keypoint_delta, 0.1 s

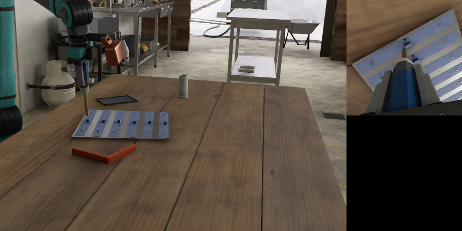R -283 337 1505, 5 98 18, 22 -19 96, 31. Base. Camera 502, 1 29 96, 100 -3 0

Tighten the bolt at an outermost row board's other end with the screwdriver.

R508495467500495499486511440 B500500500
